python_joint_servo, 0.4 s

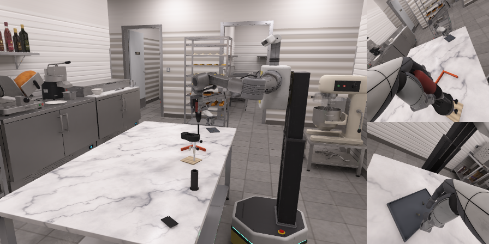R joints 43 51 -49 62 97 -101 -132, 555 -451 805, 0 0 -100, -82 57 0, 3, tips 17 37 122, 19 65 124, 7 47 80, -11 44 71. L joints 24 88 -17 130 104 -57 -15, 494 324 1101, -2 -4 -100, -50 87 -3, 28, tips 16 -32 133, 29 -76 135, 7 -75 135, -11 -72 131. Torso joints 798. Base. Camera 144 1842 1424, 27 -93 -24, -96 -28 0
right.servo_j([0.755, 0.887, -0.860, 1.075, 1.689, -1.764, -2.310])
right.gripper.move(0.003)
right.move_thumb(0.017, 0.037, 0.122)
right.move_index(0.019, 0.065, 0.124)
right.move_middle(0.007, 0.047, 0.080)
right.move_ring(-0.011, 0.044, 0.071)
left.servo_j([0.414, 1.534, -0.299, 2.267, 1.820, -1.001, -0.258])
left.gripper.move(0.028)
left.move_thumb(0.016, -0.032, 0.133)
left.move_index(0.029, -0.076, 0.135)
left.move_middle(0.007, -0.075, 0.135)
left.move_ring(-0.011, -0.072, 0.131)
torso.move(0.798)
base.move(0.000, 0.000, 0.000)

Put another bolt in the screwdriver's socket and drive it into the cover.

right.servo_j([0.756, 0.885, -0.860, 1.072, 1.689, -1.764, -2.311])
right.move_index(0.018, 0.065, 0.124)
left.servo_j([0.415, 1.529, -0.305, 2.266, 1.814, -1.002, -0.258])
left.gripper.move(0.013)
left.move_thumb(0.015, -0.070, 0.116)
left.move_index(0.023, -0.048, 0.124)
left.move_middle(0.007, -0.064, 0.131)
